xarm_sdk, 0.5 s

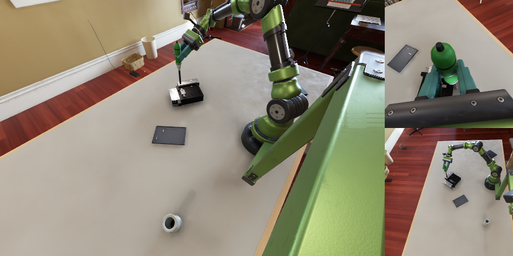R 518 -30 208, 24 79 -57, 96 -30 0, 31. Camera 28 444 537, 38 -45 -81, -76 -65 0
arm.set_servo_cartesian([518.1, -30.1, 207.8, 180.0, -55.5, 72.9])
arm.set_gripper_position(279)

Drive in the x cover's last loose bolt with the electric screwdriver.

arm.set_servo_cartesian([489.3, -75.2, 227.2, 179.6, -55.0, 72.7])
arm.set_gripper_position(0)
